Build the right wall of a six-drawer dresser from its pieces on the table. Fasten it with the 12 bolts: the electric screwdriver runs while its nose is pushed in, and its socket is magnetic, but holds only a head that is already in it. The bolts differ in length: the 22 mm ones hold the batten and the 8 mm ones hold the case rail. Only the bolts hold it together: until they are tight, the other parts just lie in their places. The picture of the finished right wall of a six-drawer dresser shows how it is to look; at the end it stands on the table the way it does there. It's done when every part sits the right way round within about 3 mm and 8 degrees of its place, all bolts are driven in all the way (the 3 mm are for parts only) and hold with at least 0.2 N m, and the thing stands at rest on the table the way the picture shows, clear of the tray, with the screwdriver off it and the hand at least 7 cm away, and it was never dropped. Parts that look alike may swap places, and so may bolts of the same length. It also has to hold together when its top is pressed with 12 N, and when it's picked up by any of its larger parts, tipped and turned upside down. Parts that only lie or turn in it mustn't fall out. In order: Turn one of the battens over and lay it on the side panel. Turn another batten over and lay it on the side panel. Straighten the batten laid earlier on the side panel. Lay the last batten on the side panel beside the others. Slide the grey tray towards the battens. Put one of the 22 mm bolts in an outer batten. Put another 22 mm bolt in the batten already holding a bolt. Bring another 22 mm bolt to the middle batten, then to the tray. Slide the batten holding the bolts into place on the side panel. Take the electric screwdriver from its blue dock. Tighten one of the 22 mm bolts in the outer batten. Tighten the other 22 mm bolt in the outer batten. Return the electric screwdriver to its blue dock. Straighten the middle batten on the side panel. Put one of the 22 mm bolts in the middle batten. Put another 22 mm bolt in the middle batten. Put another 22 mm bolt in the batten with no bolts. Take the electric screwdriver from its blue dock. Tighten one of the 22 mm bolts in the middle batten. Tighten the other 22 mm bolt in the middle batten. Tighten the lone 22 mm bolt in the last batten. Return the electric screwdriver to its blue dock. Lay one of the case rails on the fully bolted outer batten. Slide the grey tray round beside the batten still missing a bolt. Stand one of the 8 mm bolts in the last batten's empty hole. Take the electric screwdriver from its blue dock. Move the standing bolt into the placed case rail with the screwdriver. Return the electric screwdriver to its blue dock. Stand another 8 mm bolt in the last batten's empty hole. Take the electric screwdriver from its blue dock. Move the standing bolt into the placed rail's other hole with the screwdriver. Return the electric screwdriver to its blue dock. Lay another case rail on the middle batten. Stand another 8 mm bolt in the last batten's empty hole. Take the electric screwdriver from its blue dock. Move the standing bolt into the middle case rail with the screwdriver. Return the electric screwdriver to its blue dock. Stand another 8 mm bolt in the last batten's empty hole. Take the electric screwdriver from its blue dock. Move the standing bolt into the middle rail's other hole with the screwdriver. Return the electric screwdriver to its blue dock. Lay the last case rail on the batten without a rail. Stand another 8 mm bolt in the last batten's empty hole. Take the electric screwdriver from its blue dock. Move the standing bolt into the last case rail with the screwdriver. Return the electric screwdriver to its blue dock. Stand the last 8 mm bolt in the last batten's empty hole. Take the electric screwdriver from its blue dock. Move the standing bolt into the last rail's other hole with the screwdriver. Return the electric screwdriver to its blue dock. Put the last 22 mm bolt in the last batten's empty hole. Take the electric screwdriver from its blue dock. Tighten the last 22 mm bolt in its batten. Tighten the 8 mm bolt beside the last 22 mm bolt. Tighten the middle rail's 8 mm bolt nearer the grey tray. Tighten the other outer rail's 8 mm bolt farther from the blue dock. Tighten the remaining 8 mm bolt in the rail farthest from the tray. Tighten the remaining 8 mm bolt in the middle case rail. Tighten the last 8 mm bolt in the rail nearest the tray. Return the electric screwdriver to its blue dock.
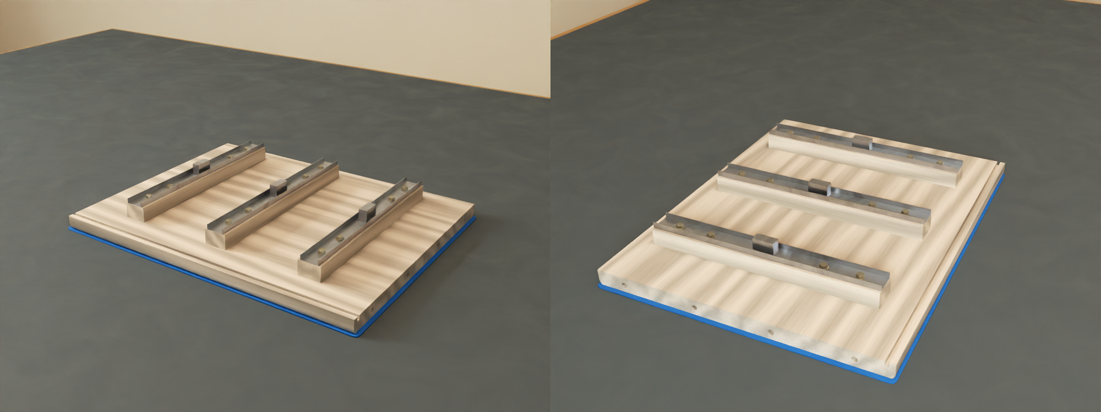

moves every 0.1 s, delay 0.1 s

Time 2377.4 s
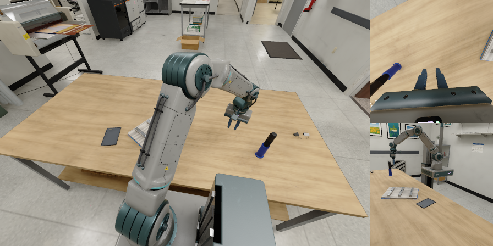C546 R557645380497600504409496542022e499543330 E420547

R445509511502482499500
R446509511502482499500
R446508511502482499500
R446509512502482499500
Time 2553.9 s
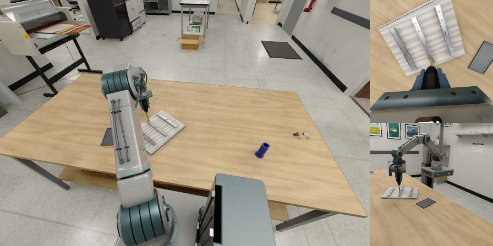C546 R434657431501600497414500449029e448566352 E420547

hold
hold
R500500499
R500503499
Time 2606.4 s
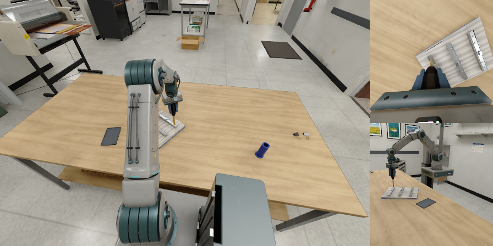C546 R479658423502600497407501462029e469556348 E420547

hold
R500503500
R500504500500501500500
hold
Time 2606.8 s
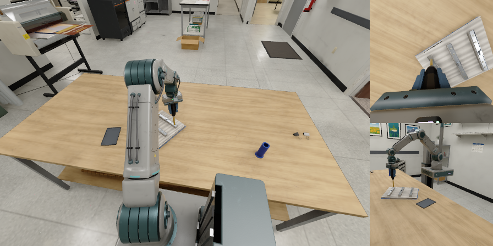C546 R479658423502600498407501463029e469556349 E420547

R500504499
R500504499
R500504500500501500500
R500504500
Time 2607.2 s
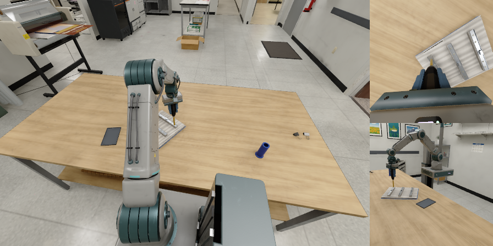C546 R479658423501600498407501464029e469556348 E420547

R500505500
R500505500500501500500
hold
hold
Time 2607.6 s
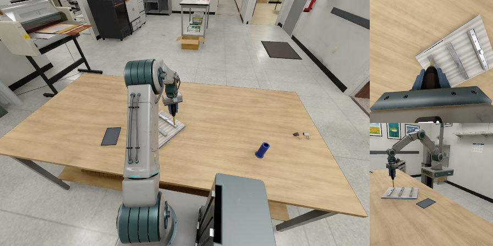C546 R479659423501600498406500465029e469556349 E420547

hold
R500504500500501500500
hold
hold
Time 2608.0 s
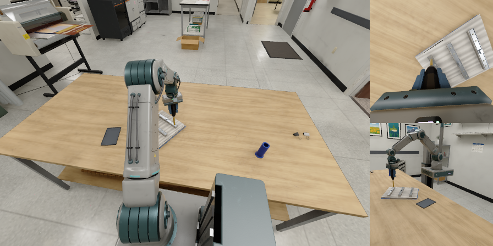C546 R479659423501600498406500465029e469556349 E420547

R500505500500501500500
hold
hold
hold
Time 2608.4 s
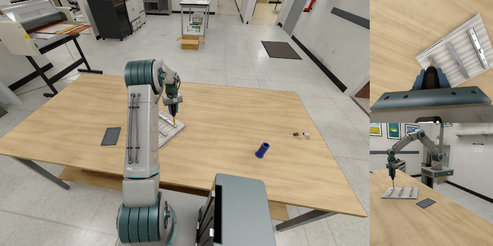C546 R479659423501600498406500466029e469556349 E420547

R500504500500501500500
hold
R500500501500500500500
hold
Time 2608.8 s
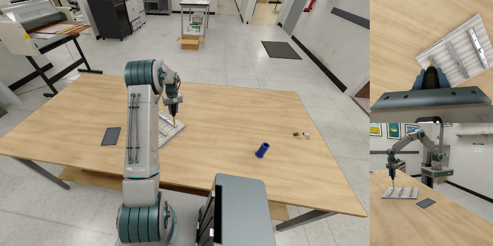C546 R480659423501600498406500467029e469556349 E420547

R500501500
hold
hold
hold
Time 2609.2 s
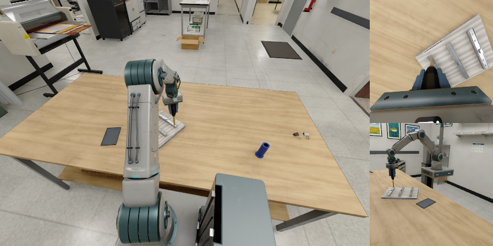C546 R480658423501600498406500466029e469556349 E420547

hold
hold
hold
hold
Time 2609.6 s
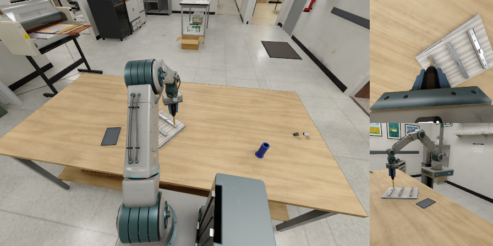C546 R480658423501600498406500466029e469556349 E420547

hold
hold
hold
hold
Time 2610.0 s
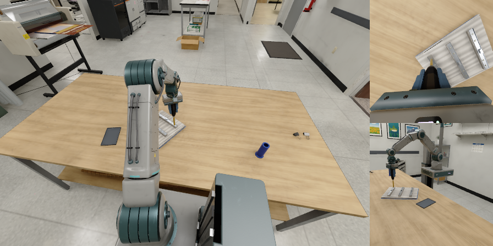C546 R480658423501600498406500466029e469556349 E420547

hold
hold
hold
hold
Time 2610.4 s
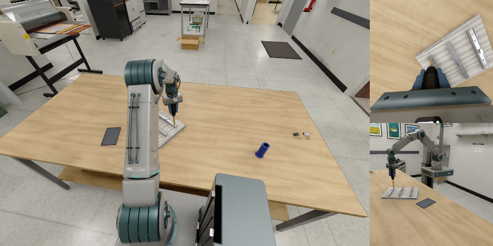C546 R480658423501600498406500466029e469556349 E420547

hold
hold
R500501500
R500498501
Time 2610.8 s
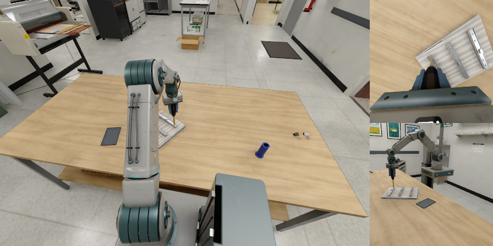C546 R480658423501600498406500466029e469556349 E420547

R499494500
R499489499
R496484496
R491484491
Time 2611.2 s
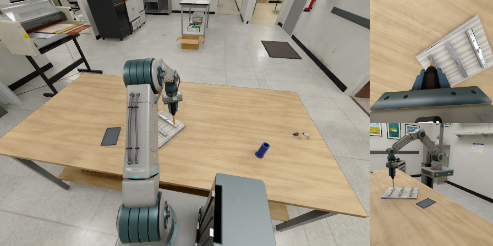C546 R479655423501600498406500466029e469554347 E420547

R484488486
R477493479
R473497475
R473500474
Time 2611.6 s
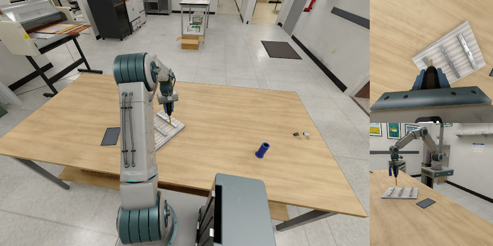C546 R471652415501600498406501466029e465547341 E420547

R476501478
R482502483
R489503490
R495504495
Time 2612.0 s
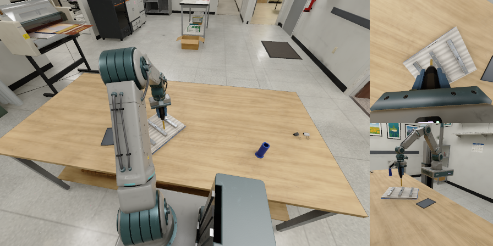C546 R464653408501600498406501466029e462544337 E420547

R498503499
hold
hold
hold
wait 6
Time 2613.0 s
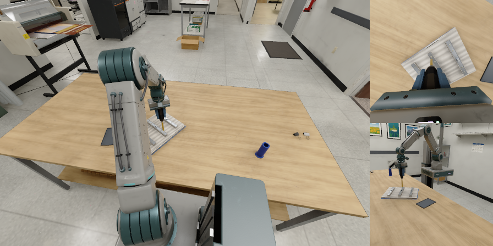C546 R463654408501600498406500466029e461544337 E420547

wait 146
R500500499
R501501498
R501502497
R501502496
R501503496
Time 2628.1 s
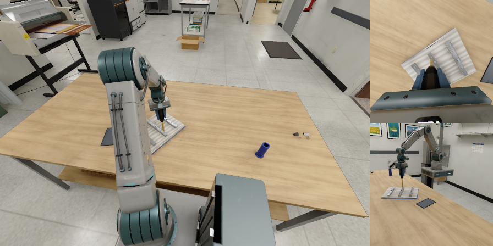C546 R463655407501600498406500466029e461544337 E420547

R501502496
R501502497
R501502497
R501502498
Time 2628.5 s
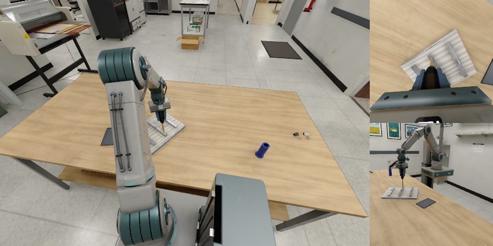C546 R463656405501600498406500466029e461544336 E420547

R501501499
R500501499
hold
R500499500
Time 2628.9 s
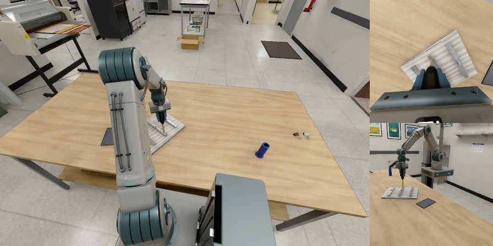C546 R464657405501600498406500466029e461544337 E420547

R500499500
hold
hold
hold
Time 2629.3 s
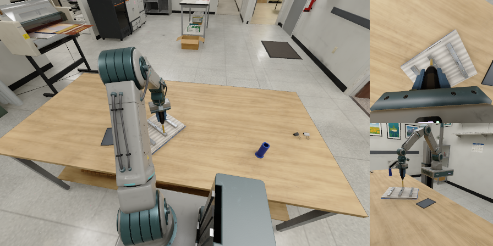C546 R464657405501600498406500466029e461544337 E420547

hold
hold
hold
hold
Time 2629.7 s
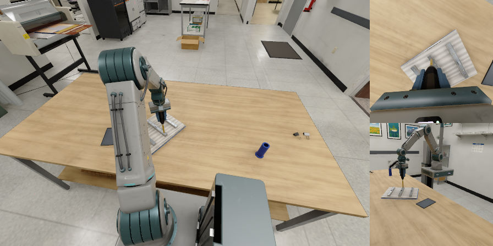C546 R464657405501600498406500466029e461544337 E420547

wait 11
R500500500
R500502500
R500504500
R500506499500501500500
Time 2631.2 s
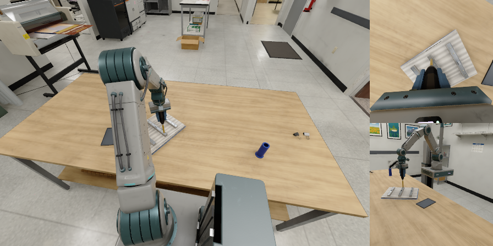C546 R464657405501600498406500466029e461544337 E420547

hold
R500503499
hold
R500503500500501500500
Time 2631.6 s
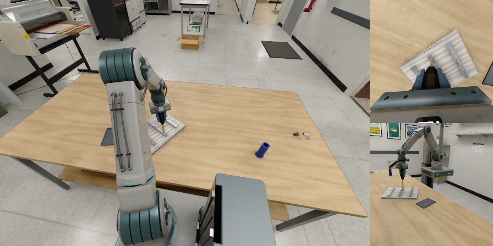C546 R464658405501600498406500466029e461544337 E420547

R500504500
R500504499
R500504499500501500500
hold
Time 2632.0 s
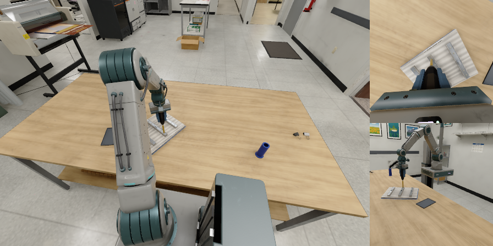C546 R464658405501600498405500467029e461544337 E420547

hold
R500504500
hold
R500504500500501500500
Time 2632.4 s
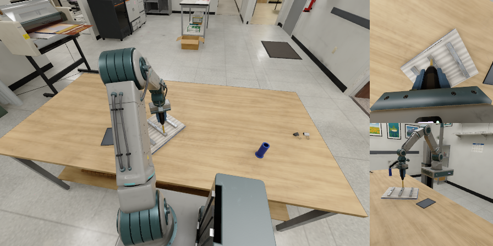C546 R464658405501600498405500468029e461544337 E420547

hold
R500504500500501500500
hold
R500504500
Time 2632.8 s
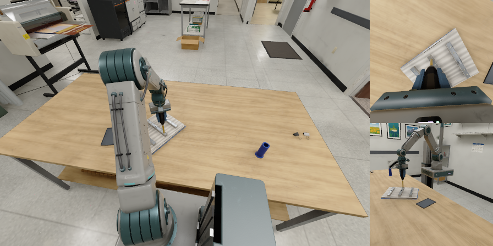C546 R464658405501600498405500469029e461545338 E420547

R500504500500501500500
hold
hold
R500504499
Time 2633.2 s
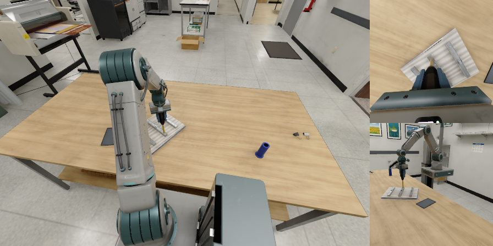C546 R464659405501600497405500470029e461545338 E420547

R500504499500501500500
hold
R500504500
hold
